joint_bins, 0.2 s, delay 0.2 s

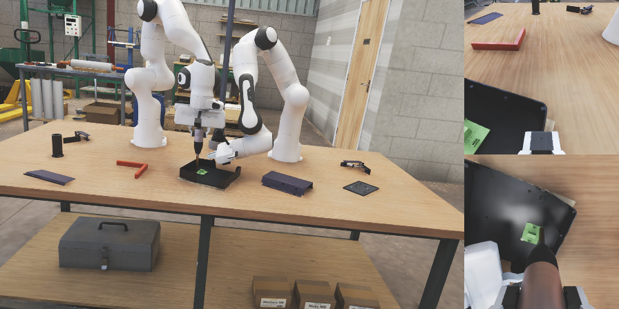R joints 41 3 -5 139 1 37 36, 451 -67 184, 0 0 -100, 0 -100 0, 37. L joints 87 35 -43 149 135 83 20, 343 -21 62, 0 -94 -34, -100 0 0, 0. Camera 1781 46 527, -95 2 -30, -1 99 10

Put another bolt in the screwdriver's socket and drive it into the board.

128 128 128 128 128 127 128 86 128 129 129 128 128 128 128 0
